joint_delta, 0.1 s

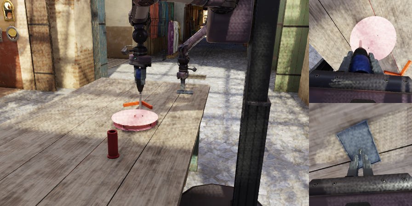R joints 26 70 -63 58 -51 2 84, 338 -595 794, 0 0 -100, 19 98 0, 10. L joints 94 39 -111 110 -72 -3 36, 423 147 997, 1 0 -100, 82 -57 0, 37. Torso joints 858. Base. Camera 35 1320 1273, 25 -92 -30, -96 -26 1

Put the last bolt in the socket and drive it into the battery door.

R496490499490506500502501 L501500501501499501501463 B500500500
